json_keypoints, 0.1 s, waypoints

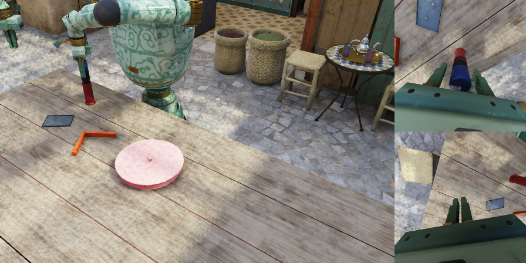R 437 -406 252, 0 0 -100, -61 79 0, 7. L 309 -138 160, 1 0 -100, -72 -70 0, 62. Base. Camera 1134 1020 836, -66 -45 -60, -57 82 1
{"right": {"points": [436.6, -406.4, 372.0, 445.0, -416.7, 252.0, 428.9, -395.6, 252.0]}, "left": {"points": [308.4, -137.9, 280.1, 279.6, -166.9, 160.1, 338.4, -109.9, 160.2]}, "base": [0.0, 0.0, 0.000]}

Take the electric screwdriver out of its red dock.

{"right": {"points": [436.4, -405.7, 371.2, 445.0, -416.8, 251.2, 427.8, -394.4, 251.2]}, "left": {"points": [307.8, -137.5, 267.7, 279.4, -166.4, 147.5, 338.2, -109.3, 147.8]}, "base": [0.0, -0.4, 0.000]}
